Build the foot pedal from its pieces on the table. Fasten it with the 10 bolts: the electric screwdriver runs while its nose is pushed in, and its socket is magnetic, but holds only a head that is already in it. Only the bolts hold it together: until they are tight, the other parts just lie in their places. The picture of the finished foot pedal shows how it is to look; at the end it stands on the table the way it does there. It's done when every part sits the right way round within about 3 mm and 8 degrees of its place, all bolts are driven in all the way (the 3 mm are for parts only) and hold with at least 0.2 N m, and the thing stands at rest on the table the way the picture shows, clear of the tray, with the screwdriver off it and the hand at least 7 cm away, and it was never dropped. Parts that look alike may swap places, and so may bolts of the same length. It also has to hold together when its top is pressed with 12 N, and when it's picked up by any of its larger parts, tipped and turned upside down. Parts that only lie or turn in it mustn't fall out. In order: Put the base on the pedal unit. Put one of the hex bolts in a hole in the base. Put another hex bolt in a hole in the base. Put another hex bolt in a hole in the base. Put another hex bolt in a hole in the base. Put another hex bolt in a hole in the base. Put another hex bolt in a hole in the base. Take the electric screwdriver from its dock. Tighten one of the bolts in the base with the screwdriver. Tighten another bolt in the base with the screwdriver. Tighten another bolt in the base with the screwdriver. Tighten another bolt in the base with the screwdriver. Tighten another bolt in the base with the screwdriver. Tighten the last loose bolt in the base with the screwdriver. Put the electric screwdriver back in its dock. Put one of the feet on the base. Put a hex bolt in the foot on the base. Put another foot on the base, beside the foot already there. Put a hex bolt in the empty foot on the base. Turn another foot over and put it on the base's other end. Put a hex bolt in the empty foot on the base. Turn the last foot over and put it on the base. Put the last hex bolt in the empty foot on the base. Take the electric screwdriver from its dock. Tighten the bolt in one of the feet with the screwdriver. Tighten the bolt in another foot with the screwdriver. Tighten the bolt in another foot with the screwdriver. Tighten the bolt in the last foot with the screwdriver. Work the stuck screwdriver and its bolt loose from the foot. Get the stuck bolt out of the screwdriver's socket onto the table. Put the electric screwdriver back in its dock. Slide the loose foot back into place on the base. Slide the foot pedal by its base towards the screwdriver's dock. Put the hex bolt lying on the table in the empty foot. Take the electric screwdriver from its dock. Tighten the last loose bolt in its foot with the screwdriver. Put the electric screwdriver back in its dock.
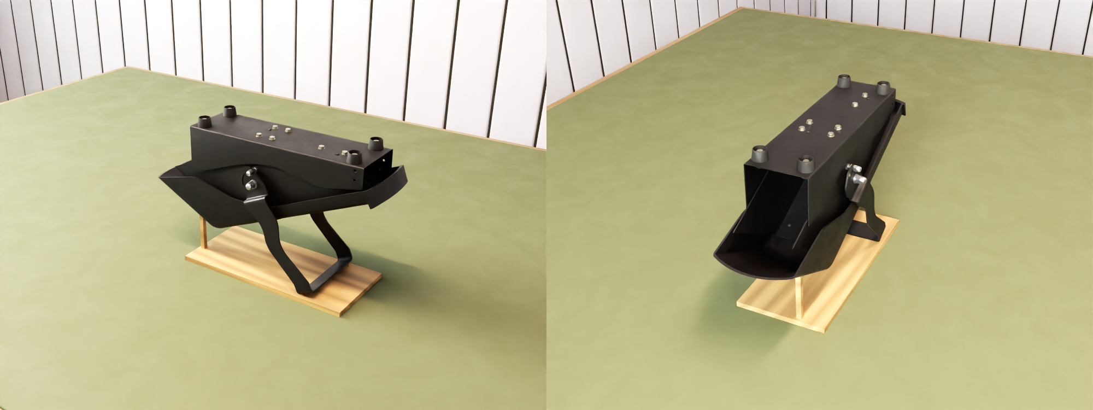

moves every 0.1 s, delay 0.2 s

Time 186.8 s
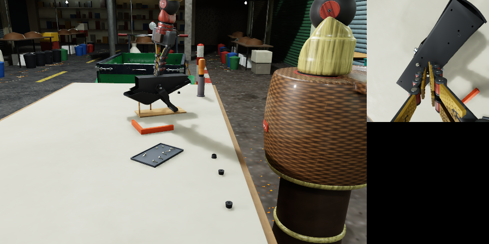C518 R471550585481598506585519451006e551411536

hold
hold
R500499500
R499499500
